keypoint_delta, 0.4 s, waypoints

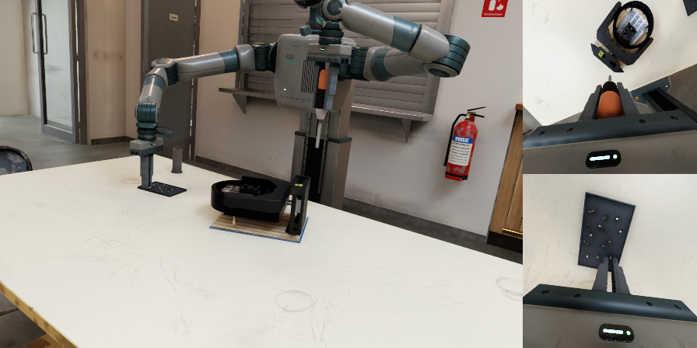R -376 460 1450, 0 100 0, -39 0 -92, 9. L 184 105 1214, 0 100 0, -58 -1 81, 35. Base. Camera 475, 2 26 97, 100 -8 0

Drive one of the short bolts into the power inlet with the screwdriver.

R500500501497500490503500507 L500499501506501491494501507 B500500500
